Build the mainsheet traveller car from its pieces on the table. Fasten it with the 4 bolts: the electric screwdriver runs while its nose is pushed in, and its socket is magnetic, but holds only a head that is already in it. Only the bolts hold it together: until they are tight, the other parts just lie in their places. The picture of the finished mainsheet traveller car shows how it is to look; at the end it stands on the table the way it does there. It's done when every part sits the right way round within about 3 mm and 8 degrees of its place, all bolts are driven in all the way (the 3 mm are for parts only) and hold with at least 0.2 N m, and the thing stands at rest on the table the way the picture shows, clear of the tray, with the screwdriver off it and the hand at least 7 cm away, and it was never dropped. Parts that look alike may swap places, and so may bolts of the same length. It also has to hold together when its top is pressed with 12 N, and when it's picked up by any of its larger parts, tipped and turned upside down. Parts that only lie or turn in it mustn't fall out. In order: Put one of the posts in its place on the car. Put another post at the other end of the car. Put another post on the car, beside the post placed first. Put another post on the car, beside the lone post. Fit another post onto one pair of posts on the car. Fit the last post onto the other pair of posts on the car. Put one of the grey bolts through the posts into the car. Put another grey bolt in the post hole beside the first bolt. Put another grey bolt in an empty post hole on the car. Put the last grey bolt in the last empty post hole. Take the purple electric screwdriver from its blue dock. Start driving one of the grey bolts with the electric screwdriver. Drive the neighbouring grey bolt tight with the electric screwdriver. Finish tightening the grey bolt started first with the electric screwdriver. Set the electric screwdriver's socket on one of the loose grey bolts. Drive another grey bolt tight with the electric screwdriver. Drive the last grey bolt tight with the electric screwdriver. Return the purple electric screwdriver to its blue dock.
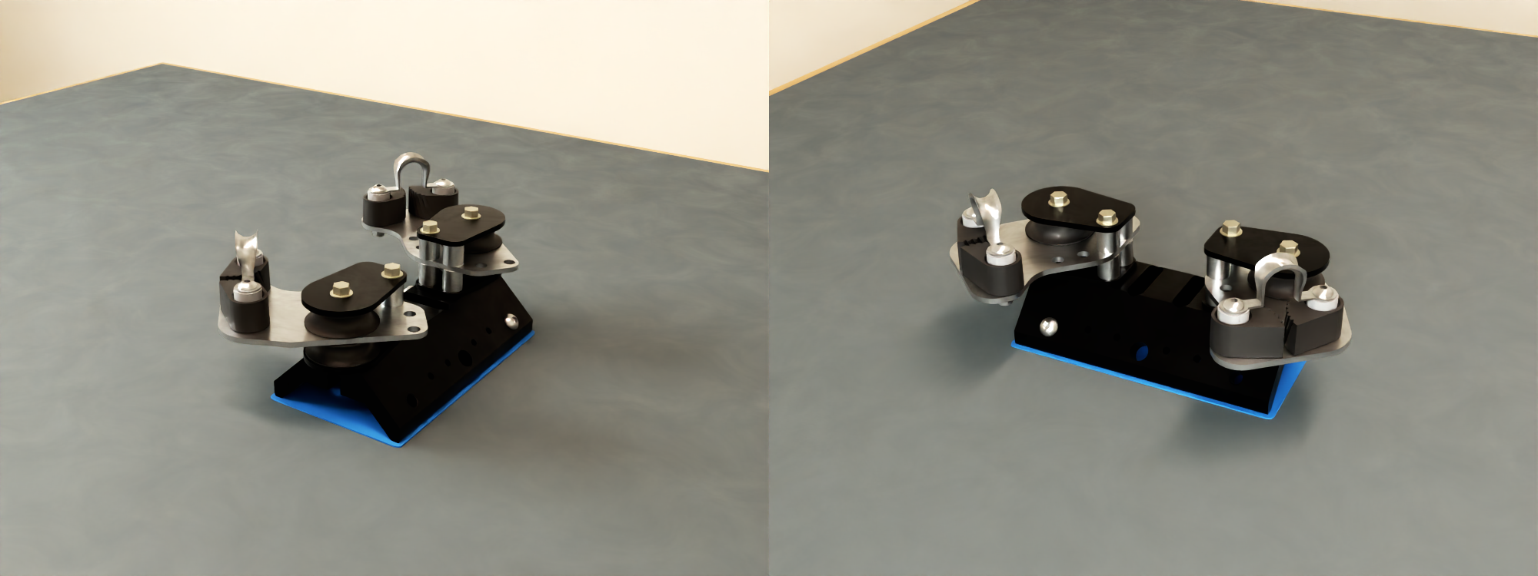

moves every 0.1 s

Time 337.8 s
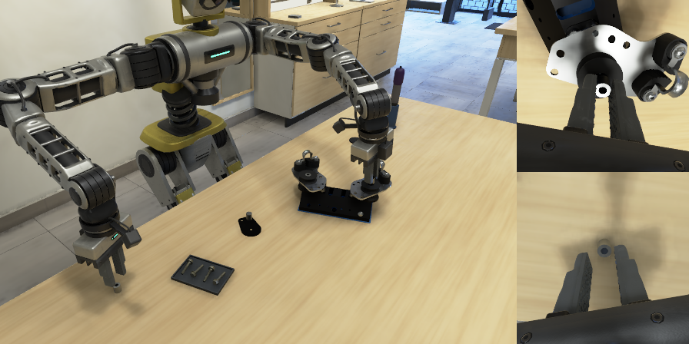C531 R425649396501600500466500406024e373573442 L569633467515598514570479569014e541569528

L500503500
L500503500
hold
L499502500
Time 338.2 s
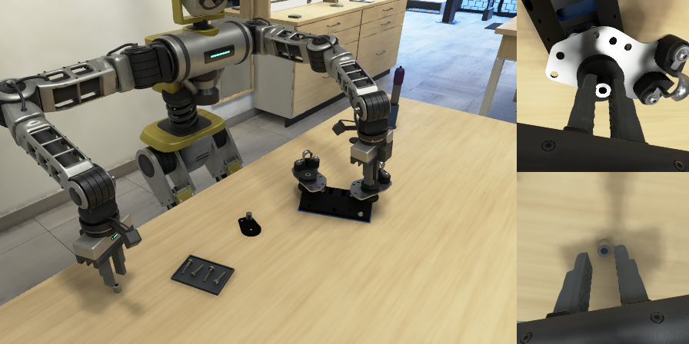C531 R425649396501600500466500406024e373573442 L569635467515598514570479569014e541569528

hold
L498502499
L498502500498500502500
L499501500494500506500
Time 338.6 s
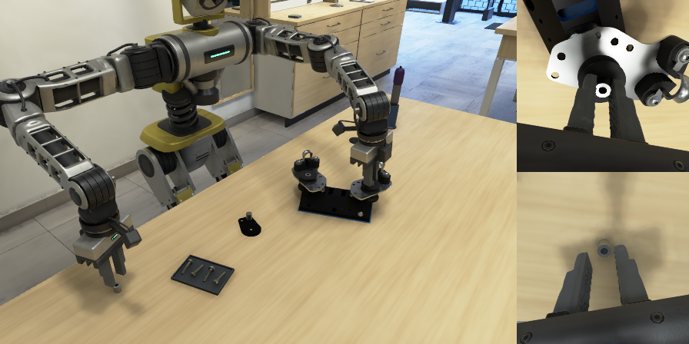C531 R425650396501600500466500406024e373573442 L568635467513598512570482569014e542569528

L499501501492500508500
L500501501492501509500
L500501501494501507500
L500501501495500506500
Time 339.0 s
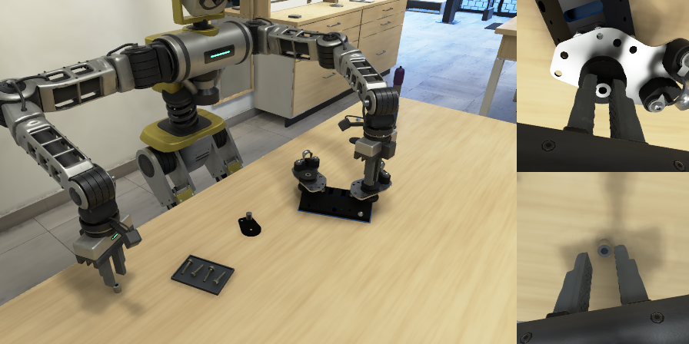C531 R425649396501600500466500406024e373573442 L569635467503600501572497570014e548569535

L500502501
L500504501
hold
hold
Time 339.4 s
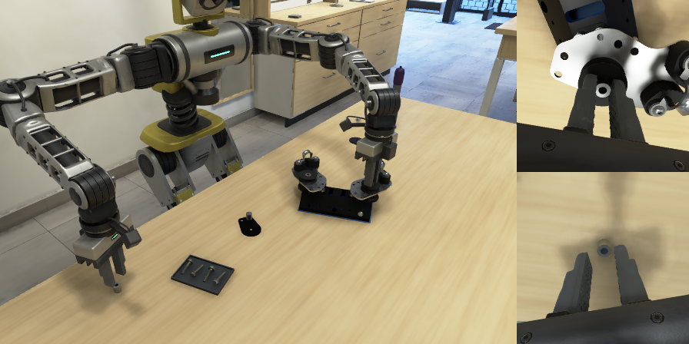C531 R425650396501600500466500406024e373573442 L569636467500600500571500570014e550570536

hold
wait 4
L500500501500500500514
L500500501500500500510
hold
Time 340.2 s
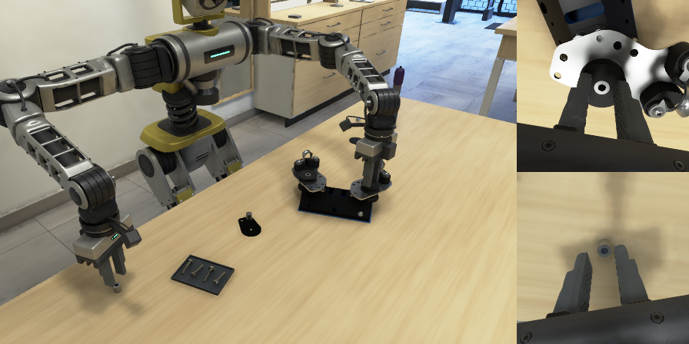C531 R425649396501600500466500406024e373573442 L569637467500600499571500570024e550570536

L500500500
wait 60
R500501500
R499505500
R498509500
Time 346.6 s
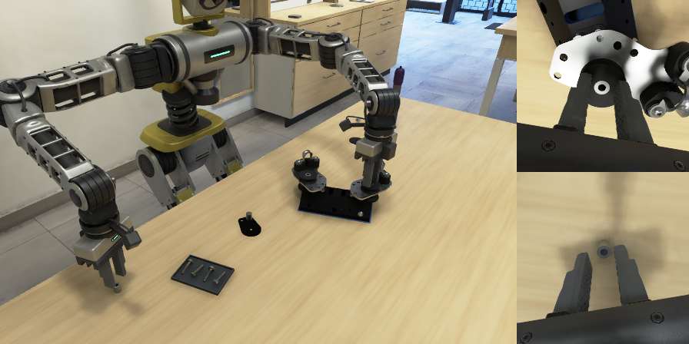C531 R424651396501600500466500406024e373573442 L568637467500600500571500570024e550570536

R499511500
R499512500
R500510500
R500507500
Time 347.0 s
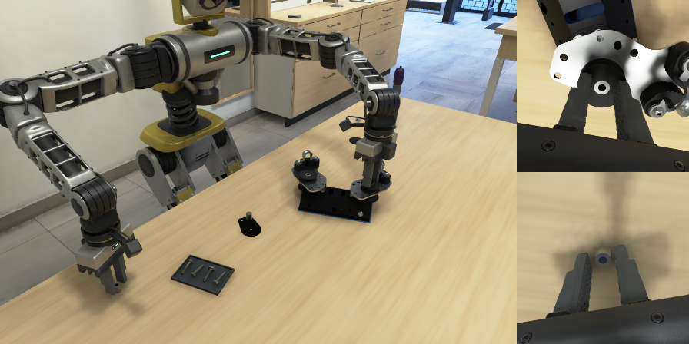C531 R424655396501600500466500406024e375573441 L568637467500600500571500570024e550570536

hold
R500501500
R500500500500500500476
hold
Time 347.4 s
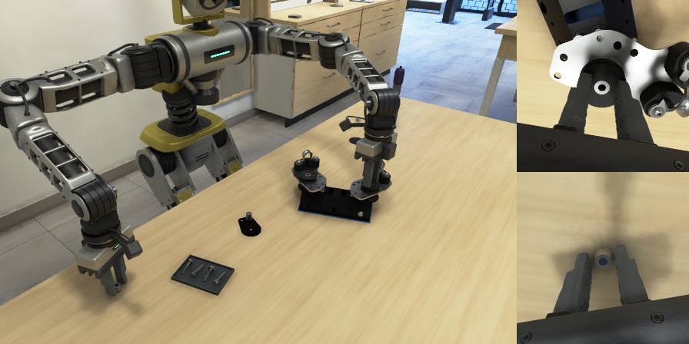C531 R424656396500600500466500406014e375573441 L568637467500600500571500570024e550570536

hold
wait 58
R501498499 L500497500
R501493499 L500492500
R502484500 L500484502
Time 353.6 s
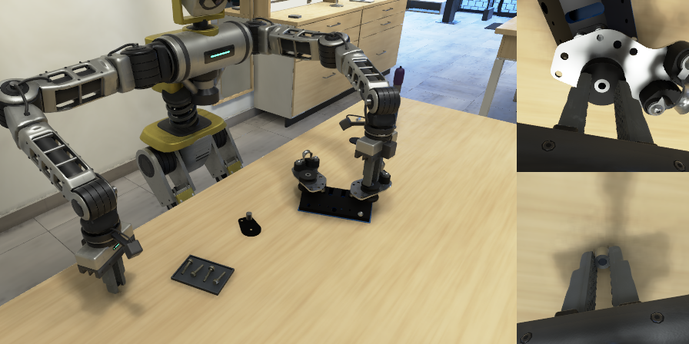C531 R424655396501600500466500406014e375573441 L568635467500600500571500570024e550569537

R505473504500501500500 L500473507500498499500
R512468509500502500500 L500469517500495498500
R523474516500503500500 L500479532501491497500
R532482522500504500500 L499492545501489496500
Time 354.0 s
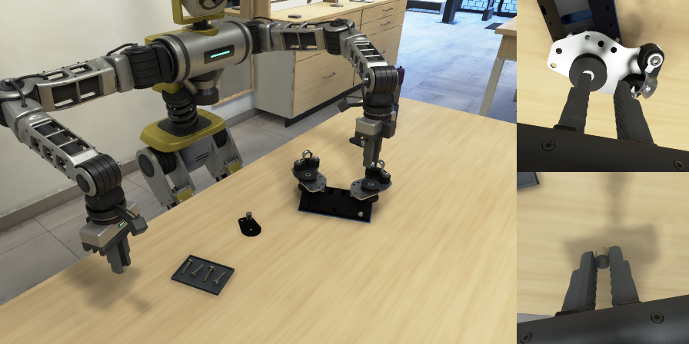C531 R430643400501600500463500407014e373573442 L568624475504600500566498575024e556561546

R540488525500504500500 L497500551500487495500
R543492527500504500500 L496503553500486494500
R544495528501505500500 L497505554501485494500e512487545
R543496528501505500500 L497505554501485495500
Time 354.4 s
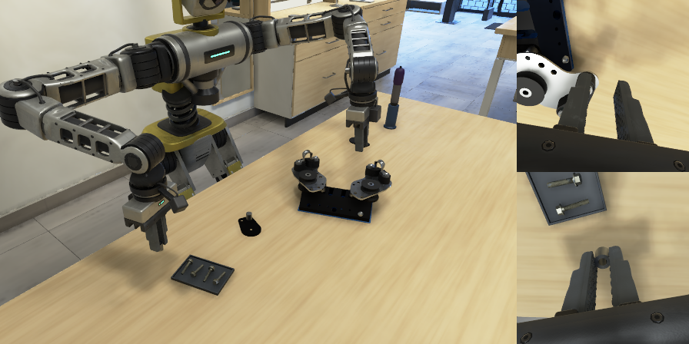C531 R447639411500600500457500410014e381571436 L567625497512599502549492587024e563555566

R543495528500505500500 L497504553501485495500
R543495529500505499500e532492483 L497503554501485494500
R543495529500505499500 L498502554501485494500
R543496529500505500500e540491485 L499503554501485494500
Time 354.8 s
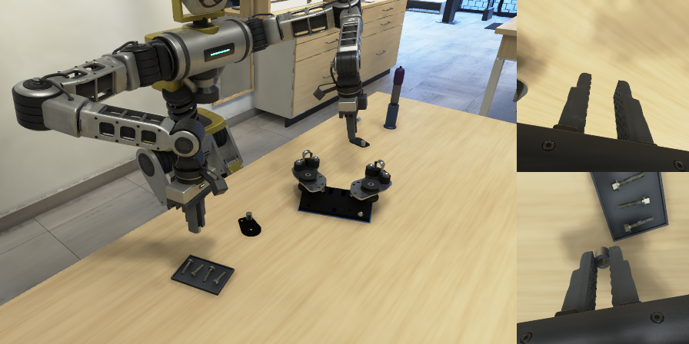C531 R466637424501600500451500413014e395568429 L566626520520598505528489595024e565551585

R543496528500505500500 L501504554501485494500
R544495528500505499500 L504503554501484494500
R543496529500505499500e547493493 L505503555501484494500
R544496529500505500500 L507503555501484493500
